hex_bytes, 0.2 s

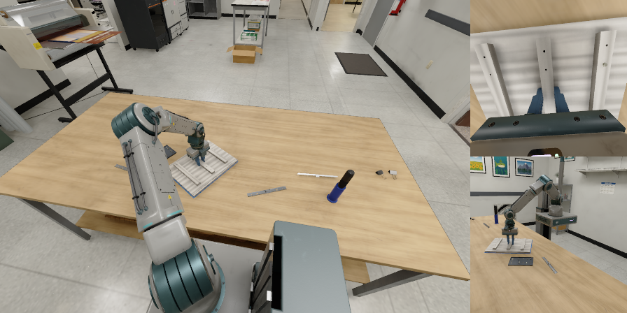R -184 758 671, 0 100 -1, 68 1 74, 21. Base. Head -80 47. Camera 785, 0 73 68, 100 0 0

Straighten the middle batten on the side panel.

8018008007FF7F37FFA35800800800800800
